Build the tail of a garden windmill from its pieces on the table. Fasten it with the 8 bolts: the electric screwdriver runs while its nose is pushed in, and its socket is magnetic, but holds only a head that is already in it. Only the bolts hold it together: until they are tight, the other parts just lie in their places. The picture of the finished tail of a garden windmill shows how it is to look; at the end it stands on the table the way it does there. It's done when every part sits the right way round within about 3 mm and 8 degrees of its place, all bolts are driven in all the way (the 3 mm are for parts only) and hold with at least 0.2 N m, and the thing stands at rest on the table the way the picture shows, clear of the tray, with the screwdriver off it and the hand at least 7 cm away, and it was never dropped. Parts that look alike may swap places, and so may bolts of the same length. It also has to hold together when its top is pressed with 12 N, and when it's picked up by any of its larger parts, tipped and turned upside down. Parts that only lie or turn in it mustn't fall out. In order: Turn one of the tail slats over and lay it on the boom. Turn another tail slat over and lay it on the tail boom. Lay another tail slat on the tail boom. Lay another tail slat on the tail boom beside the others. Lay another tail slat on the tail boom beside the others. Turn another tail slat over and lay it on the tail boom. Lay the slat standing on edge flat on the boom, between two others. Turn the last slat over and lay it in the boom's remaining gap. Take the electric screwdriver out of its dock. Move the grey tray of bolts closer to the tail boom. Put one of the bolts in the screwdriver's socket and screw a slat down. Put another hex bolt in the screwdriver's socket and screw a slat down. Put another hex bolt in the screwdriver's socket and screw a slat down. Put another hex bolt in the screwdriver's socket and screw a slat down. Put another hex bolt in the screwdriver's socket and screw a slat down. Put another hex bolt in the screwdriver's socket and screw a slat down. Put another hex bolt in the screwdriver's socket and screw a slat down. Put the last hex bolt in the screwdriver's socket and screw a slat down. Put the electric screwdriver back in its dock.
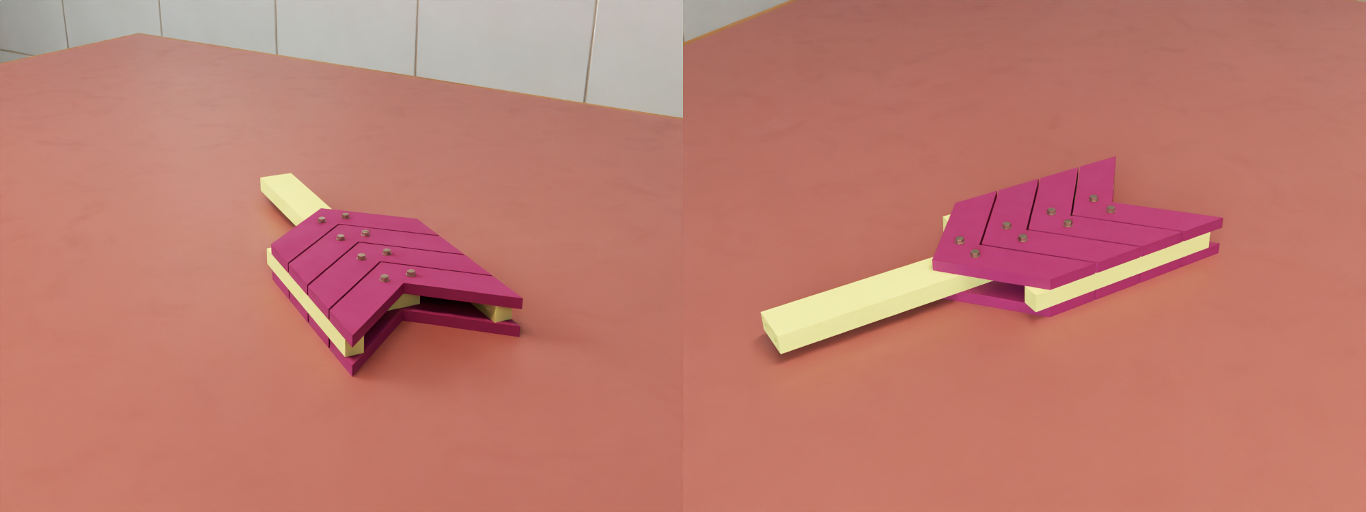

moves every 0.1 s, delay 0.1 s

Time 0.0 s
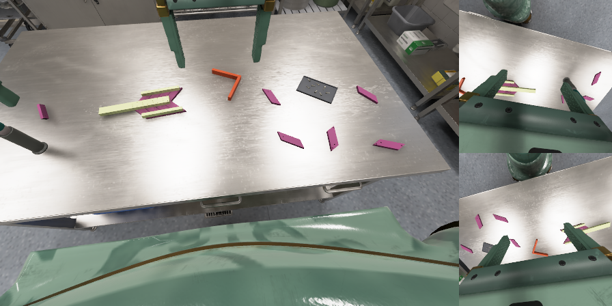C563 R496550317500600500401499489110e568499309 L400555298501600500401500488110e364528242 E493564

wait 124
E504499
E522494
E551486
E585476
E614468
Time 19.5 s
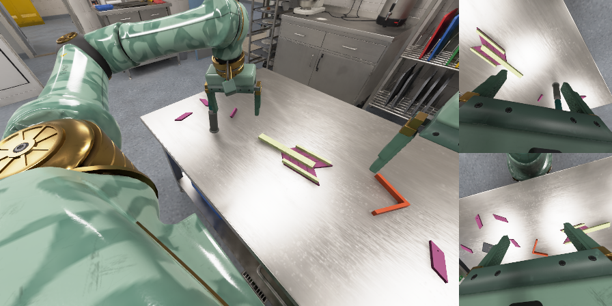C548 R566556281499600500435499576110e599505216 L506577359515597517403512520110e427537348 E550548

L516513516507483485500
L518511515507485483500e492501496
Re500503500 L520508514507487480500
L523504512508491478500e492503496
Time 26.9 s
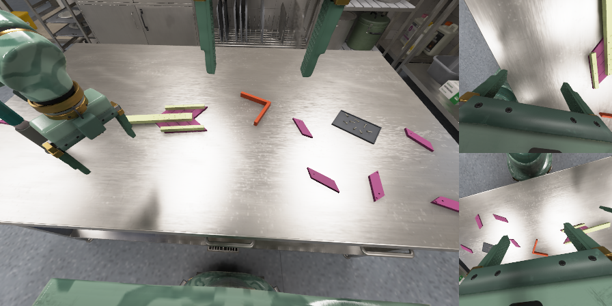C555 R508534306499600500400499504110e577492288 L430586308499600500553501585110e370531268 E502556

hold
hold
hold
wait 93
R502501499500502500460
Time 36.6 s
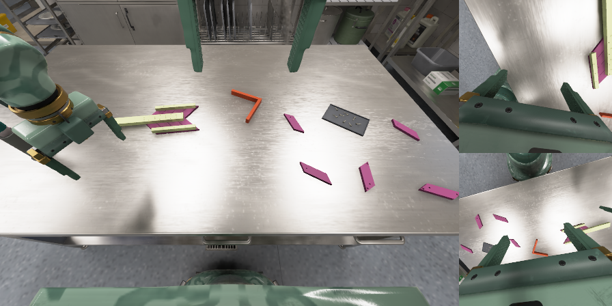C556 R505534306499600500400499500110e575492291 L427585306499600499550501587110e369531263 E500556

R506504499500506500460
R512508500500512500460
R520514500500520500500
R527520500500527500500
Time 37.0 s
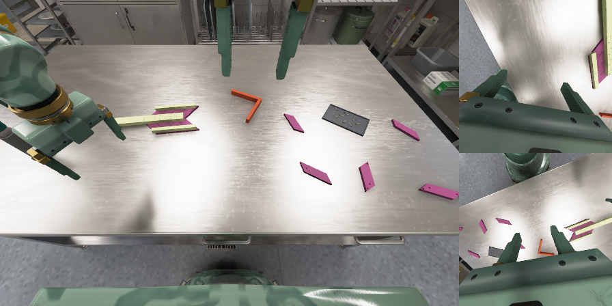C556 R509537306499600500401499514056e578493291 L427585306500600500550501587110e369531263 E500556

R532524500500531500500
R536527501500535500500
R538529502500538500500
R538529503500539500500
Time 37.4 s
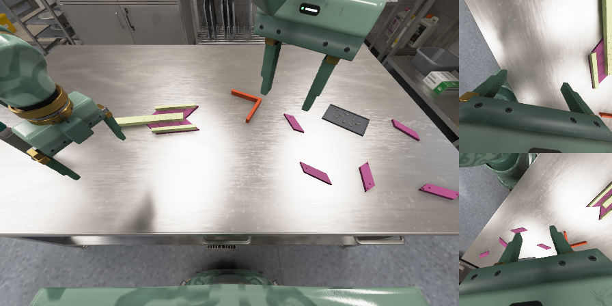C556 R524548307499600500420499560056e592501290 L427585306500600500550501587110e369531263 E500556

R539529502500540499500
R538528501500539499500
R536527501500538500500
R535527502500537500500
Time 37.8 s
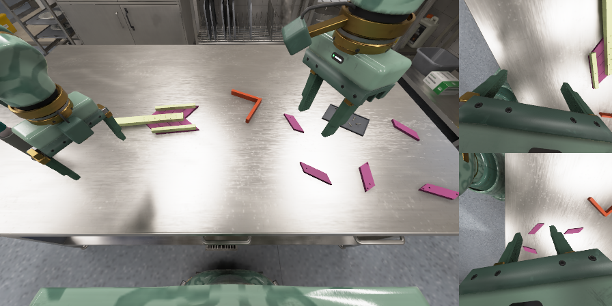C556 R541561308499600500469499595056e608511286 L427585306500600500550501587110e369531263 E500556

R534528502500536500500
R534528502500536499500
R537528502500537499500
R538528502500538500500
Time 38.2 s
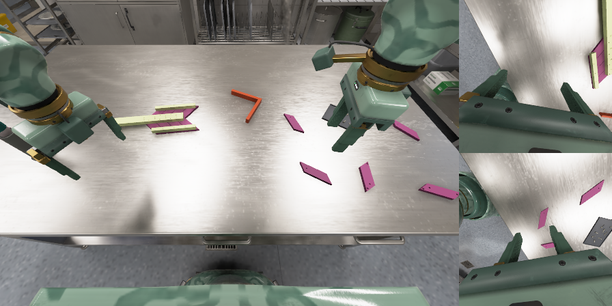C556 R556574309500600500525500597056e620521277 L427585306500600500550501587110e369531263 E500556

R539528502500540500500
R538527501500539499500
R536527501500537499500e515513474
R535527501500536500500 Le500501500
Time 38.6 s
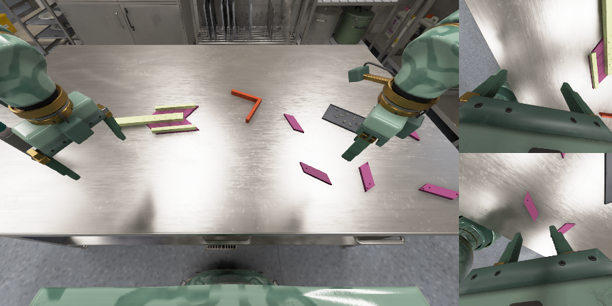C556 R573587310500600500575500566056e629531266 L427586306500600499550501587110e369531263 E500556

R535527501500536500500
R536528503500536499500
R536527504501536499500
R534525502501532499500
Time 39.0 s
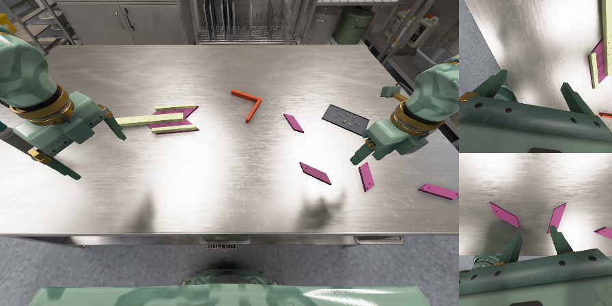C556 R589600311500600500599500516056e634537255 L427586306500600500550501587110e369532263 E500556

R529522501500525500500
R521518502500516500500
R513512501501508499500
R507506500
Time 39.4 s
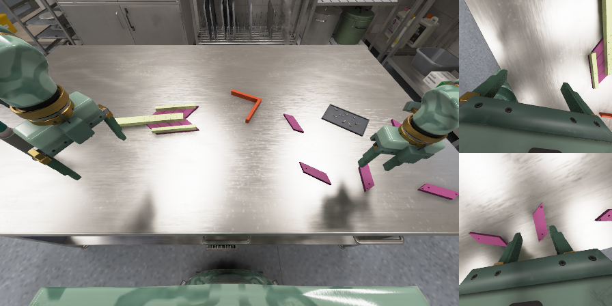C556 R600609312500600500598500483056e635540250 L427586306499600500550501587110e369532264 E500556

R502501499500500500500 L500499499
hold
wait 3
R500500500
hold
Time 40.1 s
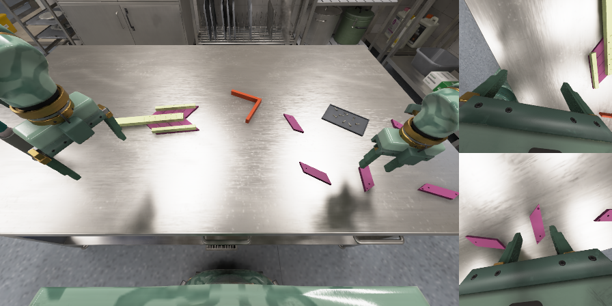C556 R601610312500600500598500482056e636540249 L427586306499600500550501587110e369532264 E500556

hold
R500500499500500500484
R500501498
R500504496
R501509493
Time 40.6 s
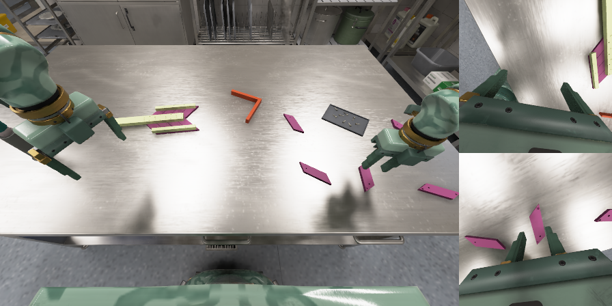C556 R601611311500600500598500482040e636540249 L427586306499600500550501587110e369532264 E500556

R501514490
R501516489
R500515490
R500512493
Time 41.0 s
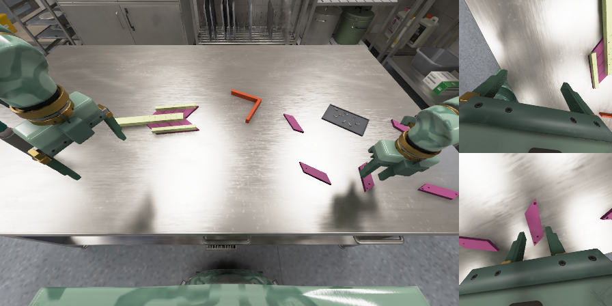C556 R602617307500600500598500482040e636541247 L427586306499600500550501587110e369532264 E500556

R500509496500499499500
R499506498
R499504499
hold
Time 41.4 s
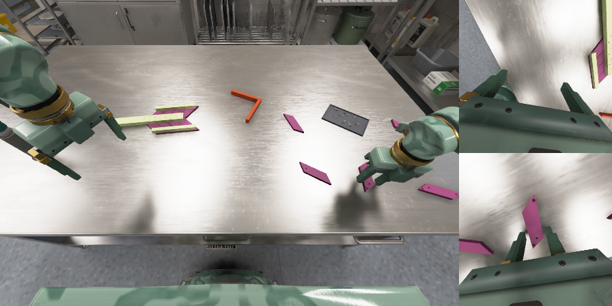C556 R601621306501600500599499483040e636542247 L427586306499600500550501587110e369532264 E500556

hold
R500499500500500500460
hold
hold
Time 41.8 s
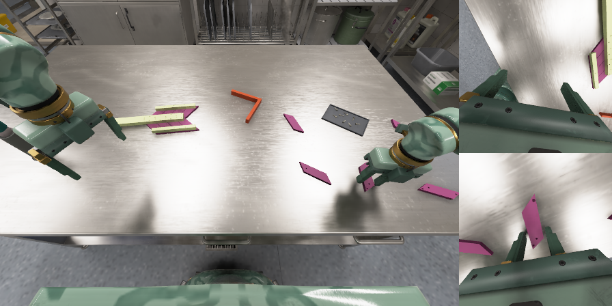C556 R602621306501600500598499483027e636542247 L427586306499600500550501587110e369532264 E500556

R500500499
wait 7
L500500500500500500460
R500497500 L504500500500497497460
R500493500 L509500501499493493460
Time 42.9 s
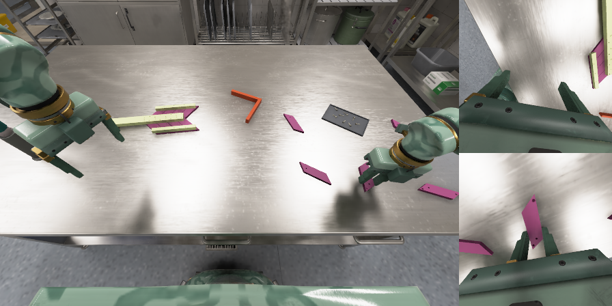C556 R601621306501600500599499483027e636542247 L428586306500600499550500587084e369532264 E500556

R499486499501500501500 L517499503498487487476
R497480499 L526499504497481481500
R491477500500499504500 L533498505495477476500
R483478501500496508500 L538497507492474472500
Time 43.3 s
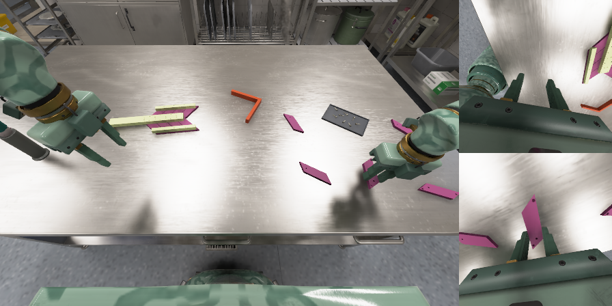C556 R600614306499600501599501483027e637541245 L437586308523597498528495596046e368535263 E500556

R470482501500494513500e500494502 L539496507489474471500
R457485501501492518500 L539495507486475471500
R451486502502491521500 L539495507483476470500
R450487502502491522500 L538495507480478470500
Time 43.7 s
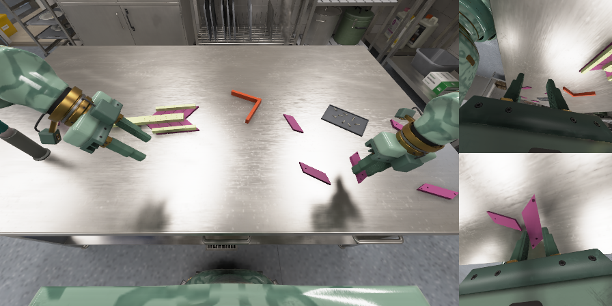C556 R585607307478598501597522493027e637540246 L454585311562579498490511599046e368541262 E500556

R451487503503492522500 L536494507479481471500
R451487503504492522500 L533494506478484472500
R449487504506492523500 L533493507476486472500
R448487504506492523500 L534492508474488471500
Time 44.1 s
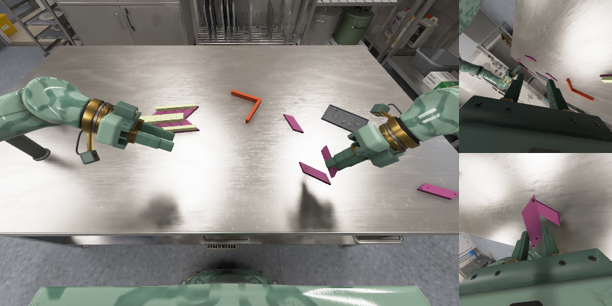C556 R564601308448585500585552508027e636541250 L469582314589545497477551583046e370549264 E500556

R449487504506492523500e494507517 L534493507475491473500
R450488504507493523500 L533494506477494476500
R452487503508495522500 L530495505483496481500
R454485502508495521500 L526496503489498488500
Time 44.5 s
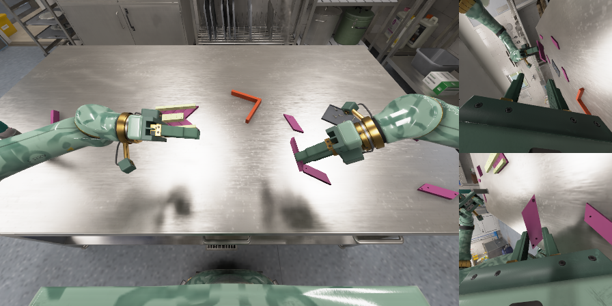C556 R541596310422563500561576523027e633544258 L484580317600508498494583556046e376563268 E500556

R453484502508496522500 L519497501495499493500
R450483503509496524500 L513498500
R451484503510497524500
R454485502509498522500 L502499499500500500500
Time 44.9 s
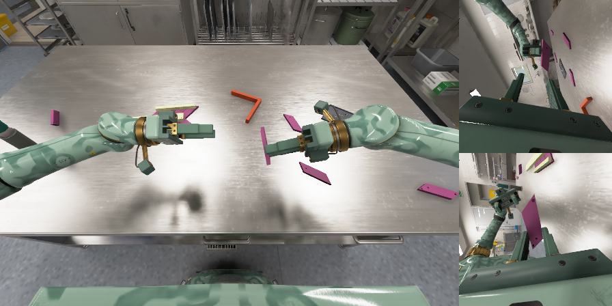C556 R520589311406534500532587537027e628554265 L491579318600500499501587550046e382570272 E500556

R457486502509499521500
R463489503508500518500
R472492502506500514500 L500500499
R483495501503501509500
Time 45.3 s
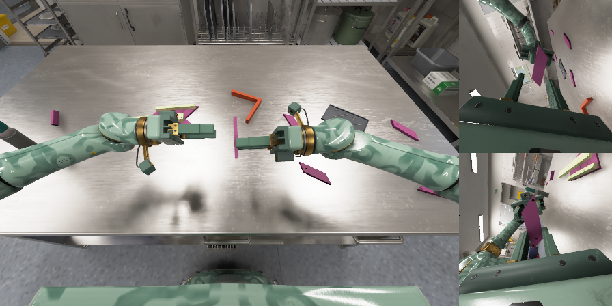C556 R502583313400506500506587548027e618570271 L492579318600500499501587550046e382570272 E500556

R492497501502501504500
R497499500
hold
hold
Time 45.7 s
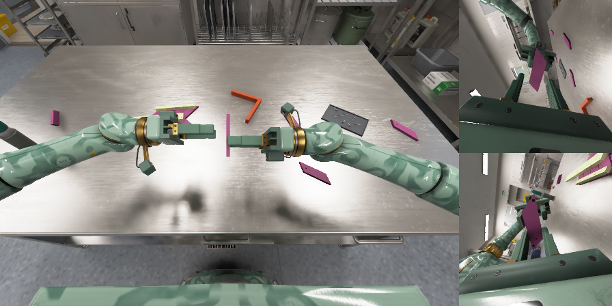C556 R499582313400501501501586551027e614576272 L492579318600500499501587550046e382570272 E500556

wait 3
L501500500500500500492
L503500500
L505500501
L509500501500501501500
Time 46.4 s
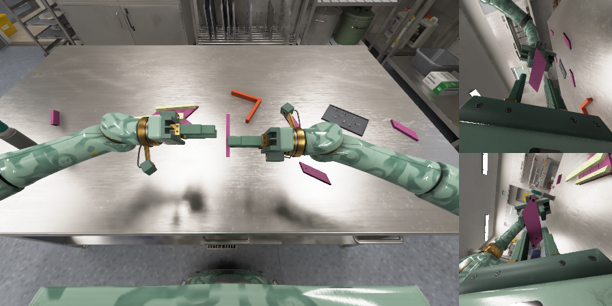C556 R499582313400501501501586551027e614576272 L493579318600500499501587550038e382570272 E500556

L512500501
L513499501
L511499500
L506500500
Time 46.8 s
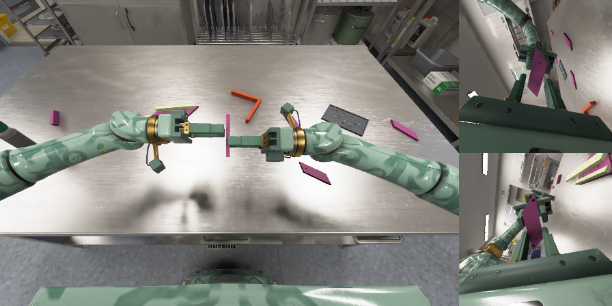C556 R499582313400501501501586551027e614576272 L498579319600500498500587550038e385571276 E500556

L503500500
hold
L500499499
L500499499499500500462
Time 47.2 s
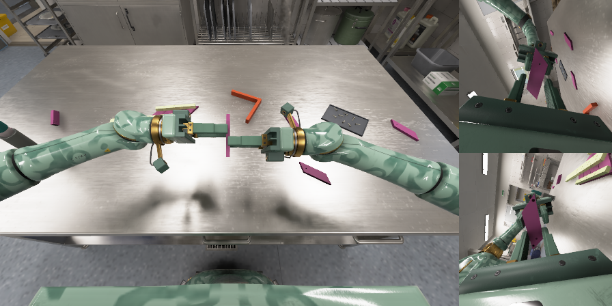C556 R499582313400501501501586551027e614576272 L499579319600500499500587550038e386571277 E500556

hold
hold
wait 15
R500499499500500500515
hold
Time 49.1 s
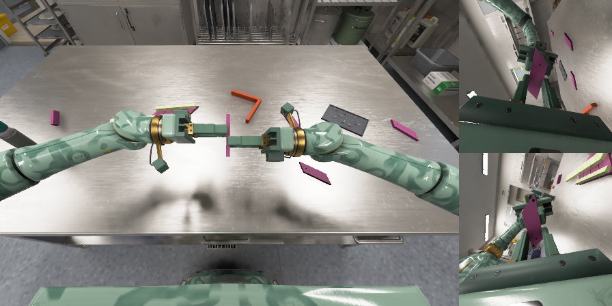C556 R499582313400501501501586550027e614576272 L499579319600500498500587549027e386571277 E500556

hold
R500500500
hold
R503499499
R507499499e505495498 L499500499501500500500
R514499499 L496500500502500501500
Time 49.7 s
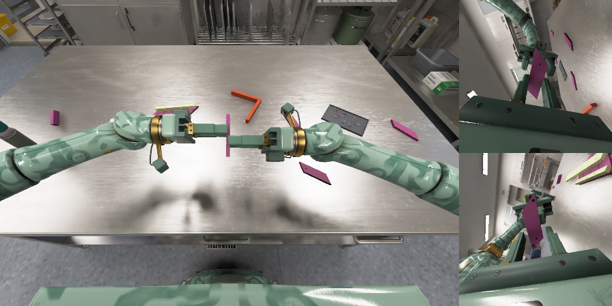C556 R500582313400501501501586550042e614576271 L499579319600500498500587549027e386571277 E500556

R521499499 L492501501502500502500
R529500499 L488503504506501506500
R536500499499500499514 L485506509512502511500
R542501499494500497500 L483511515520503517500
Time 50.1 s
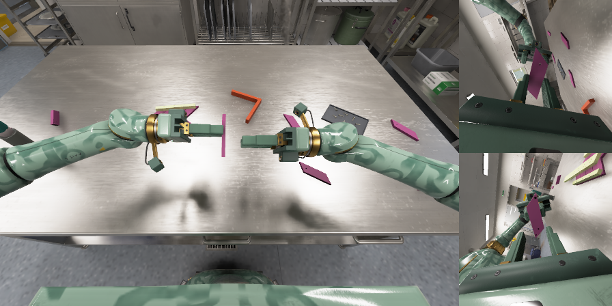C556 R509582313400501501501586550042e620573266 L496580320600505498497584554027e384569276 E500556

R545504499489500494500 L481514519526506522500
R547507498482501489500 L479515522527508525500
R548508496476503485500 L479515522526510525500
R550510495473505482500 L479515522526513525500
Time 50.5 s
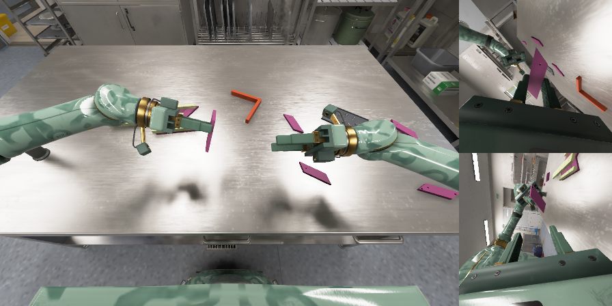C556 R528584312401511501511593535056e629562257 L487586328594535497481556580027e383557281 E500556

R549512495472507481500 L479515522524515525500
R551513496471510481500 L477515523523518526500
R551513495472511481500 L476516524522521527500
R551512494473513481500 L476514523520523527500e521472520
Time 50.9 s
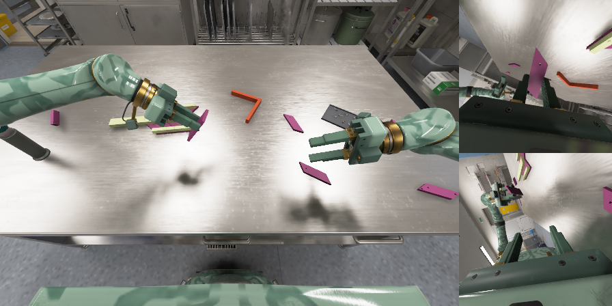C556 R550589310407538502537592492056e635549248 L477593338573568498489515598027e387545288 E500556

R552511494473516481500 L476512522517524526500
R550511494476516481500 L477512522514525525500
R548511494478517482500 L477512521512526525500
R549511494479519482500 L477512521509527525500
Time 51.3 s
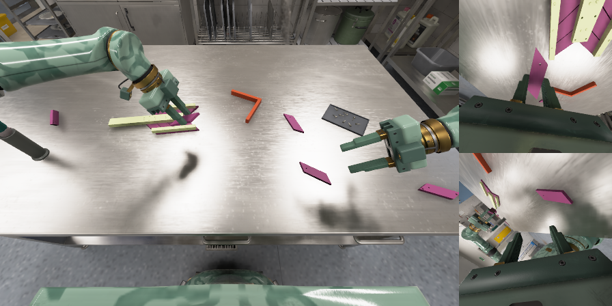C556 R573593307422562501553568449056e638542239 L466599348541591498526491596027e397535296 E500556

R551511493480521481500 L477512522507527524500
R554511494481524480500 L480513520504522520500
R554511495482525480500 L483515517502516515500
R554511495484526480500 L487517513501509508500
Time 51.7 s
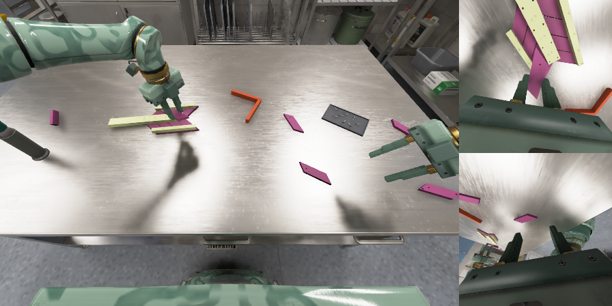C556 R595598304442582501544533417056e638538233 L456604358507600499562496579027e411530302 E500556

R554511494486527480500 L490517510501504503500
R554509494489528480500 L494512507
R554508495491529480500 L497507504
R554509494493529481500 L499503501
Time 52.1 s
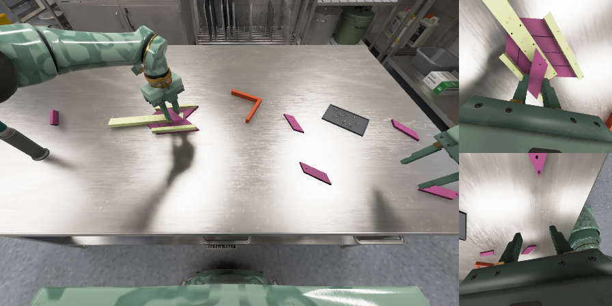C556 R619603302468595501512505401056e638535230 L451610363499600500569501573027e416533304 E500556

R553509494495528482500
R547509495497523484500
R537509497498517488500
R524508498499510493500
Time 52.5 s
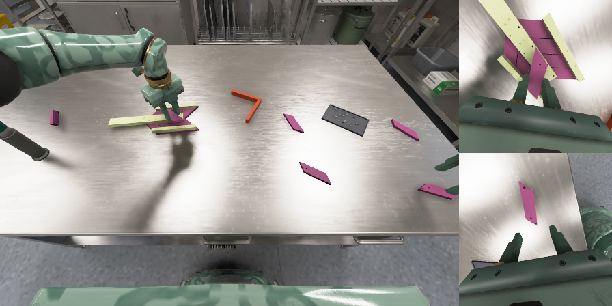C556 R641607299493600500472498404056e638534229 L451611364499600500569500573027e416534304 E500556

R513507498500504496500
R506504499
hold
R500500500500501500500
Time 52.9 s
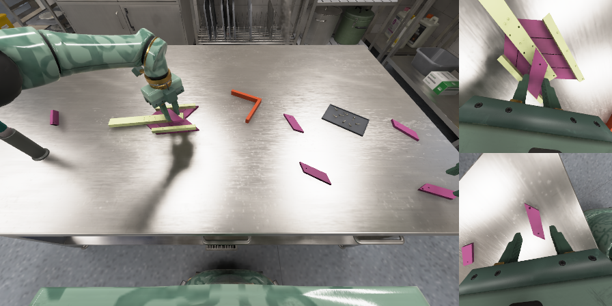C556 R648610299500600500463500407056e638535230 L451611364499600500569500573027e416534304 E500556

hold
hold
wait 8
L501500498
L502500496
